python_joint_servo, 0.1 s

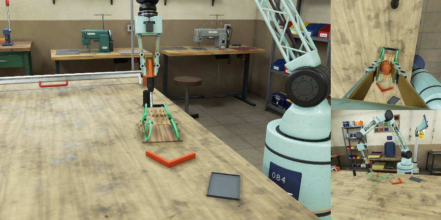R joints 79 28 99 10 62 40, 217 -663 252, 11 19 -97, -83 56 1, 33. Torso joints 9. Base. Camera 1208 527 547, -64 -70 -30, -74 67 1
arm.servo_j([1.375, 0.486, 1.735, 0.170, 1.085, 0.696])
arm.gripper.move(0.033)
torso.move(0.009)
base.move(0.000, 0.000, 0.000)

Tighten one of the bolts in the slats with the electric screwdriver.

arm.servo_j([1.376, 0.486, 1.733, 0.171, 1.089, 0.694])
arm.gripper.move(0.000)
